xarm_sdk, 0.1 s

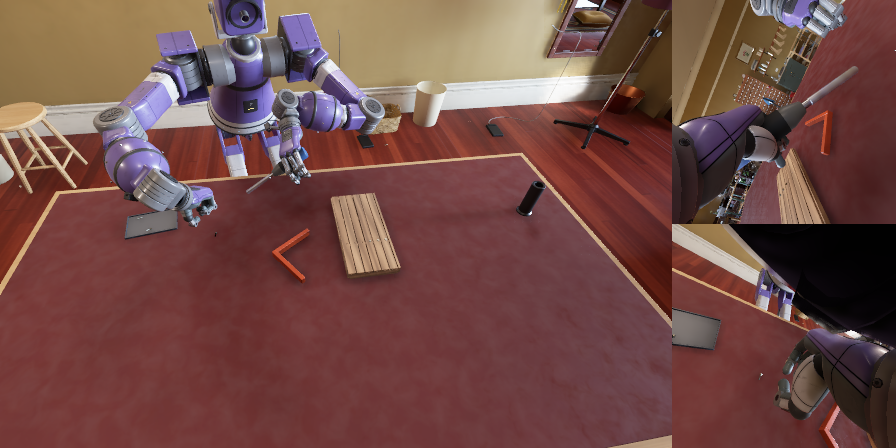R 525 -261 121, 1 0 -100, -81 59 0, 2, tips 18 34 106, 19 59 108, 6 43 74, -10 40 66. L 489 37 148, 50 25 -83, -78 53 -32, 0, tips 19 -68 115, 22 -74 125, 5 -42 121, -13 -61 121. Base. Camera 1250 -196 789, -62 29 -73, 40 92 2
right.set_servo_cartesian([525.2, -260.8, 120.8, -179.8, 0.3, -125.9])
right.set_gripper_position(20)
right.move_thumb(17.7, 34.0, 106.2)
right.move_index(18.6, 59.5, 108.1)
right.move_middle(5.8, 43.1, 74.3)
right.move_ring(-9.8, 40.3, 66.2)
left.set_servo_cartesian([488.6, 36.5, 148.0, -159.0, 27.6, -114.2])
left.set_gripper_position(0)
left.move_thumb(19.1, -67.7, 114.5)
left.move_index(22.0, -74.3, 124.7)
left.move_middle(5.0, -42.5, 120.9)
left.move_ring(-12.6, -61.2, 121.3)
base.move(0.0, 0.0, 0.0)

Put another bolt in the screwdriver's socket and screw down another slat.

right.set_servo_cartesian([525.1, -260.8, 120.9, -179.8, 0.3, -125.9])
right.set_gripper_position(19)
right.move_thumb(17.6, 34.9, 106.0)
right.move_index(18.6, 59.3, 108.1)
right.move_middle(5.7, 43.3, 74.5)
right.move_ring(-9.8, 40.5, 65.6)
left.set_servo_cartesian([488.8, 37.4, 144.9, -159.2, 27.4, -114.4])
left.move_thumb(22.9, -92.5, 93.6)
left.move_index(21.3, -64.4, 123.1)
left.move_middle(5.0, -35.6, 117.1)
base.move(0.0, 0.1, 0.0)
